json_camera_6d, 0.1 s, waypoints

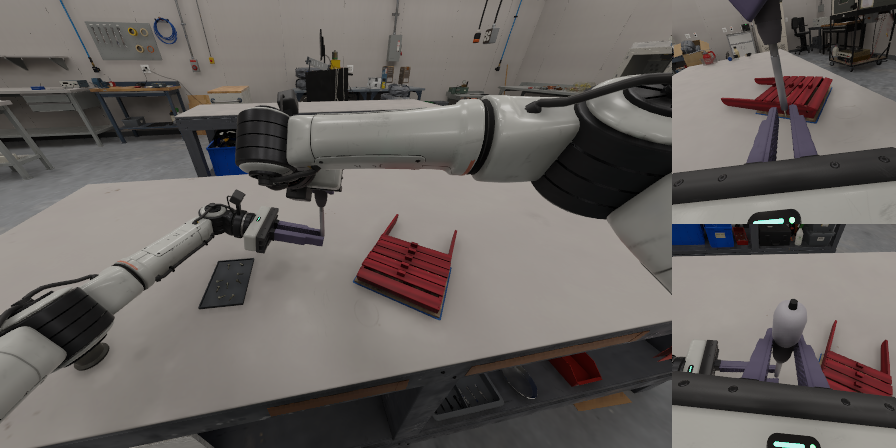R -31 -81 497, 17 2 99, 98 11 -17, 29. L -43 34 566, 98 17 8, -4 58 -82, 17. Base. Camera 443, 0 -82 -57
{"right": {"position": [-0.031, -0.081, 0.497], "rotation": [0.115, -0.993, -0.003, 0.979, 0.114, -0.169], "gripper": 0.029}, "left": {"position": [-0.043, 0.034, 0.566], "rotation": [0.188, -0.799, -0.572, -0.036, 0.576, -0.817], "gripper": 0.017}, "base": [0.000, 0.000, 0.000]}

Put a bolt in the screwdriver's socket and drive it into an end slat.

{"right": {"position": [-0.031, -0.082, 0.497], "rotation": [0.116, -0.993, -0.009, 0.979, 0.116, -0.168], "gripper": 0.020}, "left": {"position": [-0.044, 0.036, 0.567], "rotation": [0.199, -0.799, -0.568, -0.036, 0.573, -0.819], "gripper": 0.017}, "base": [0.000, 0.000, 0.000]}
